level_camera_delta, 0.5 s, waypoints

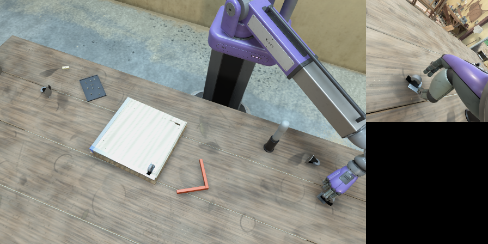R 650 1043 342, 0 100 0, -80 0 -60, 41, tips 15 19 122, 23 76 123, 6 76 123, -9 32 78, -18 32 70. Base. Camera 1107, 5 85 53, 100 -5 0

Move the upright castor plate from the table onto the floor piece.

R505537492500502500501t500500500i500500500m500500500r500500499l500501500
